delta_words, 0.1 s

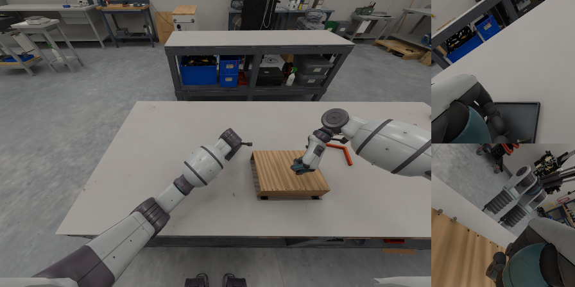R 349 580 340, -38 91 15, -41 -1 -91, 0, tips 47 77 128, 30 53 82, 8 50 81. L 87 709 559, 0 100 4, 1 4 -100, 0, tips 24 -44 133, 27 -72 136, 8 -55 93. Base. Head 0 50. Camera 712, 0 77 64, 100 0 0

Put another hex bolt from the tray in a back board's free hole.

R right 0t500503498i500499499m500500500 L down 2 open 1t500498499i500502499m500500499
